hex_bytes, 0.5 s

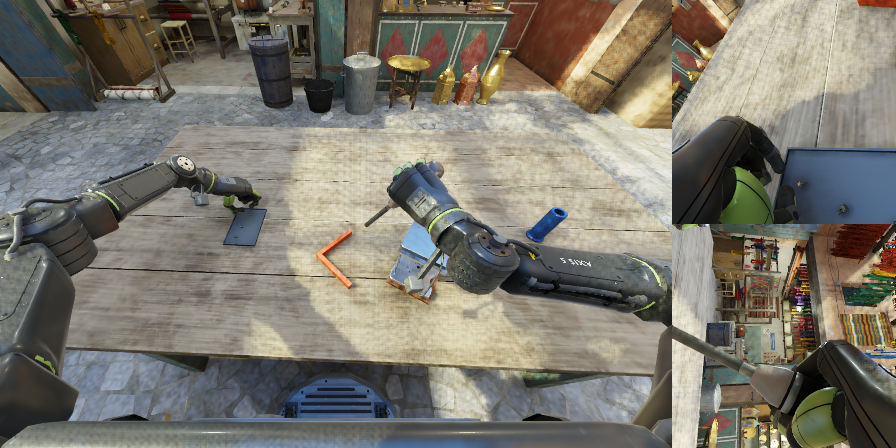R 147 321 373, 26 42 87, -79 -42 44, 0, tips 15 40 122, 20 48 124, 4 47 121, -12 48 122, -28 48 108. L -280 551 520, 4 100 4, -84 5 -54, 4, tips 17 -33 107, 18 -61 108, 7 -43 74, -10 -40 66, -21 -39 60. Base. Head 0 50. Camera 582, 0 77 64, 100 0 0

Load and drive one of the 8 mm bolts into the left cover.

C499AE76446594B9DCFFF80080080080080080080080080080080080080080080082580287B80F823867FFF8037D77F18078327F28018027DA8018017E27FD8007D6800800800800800
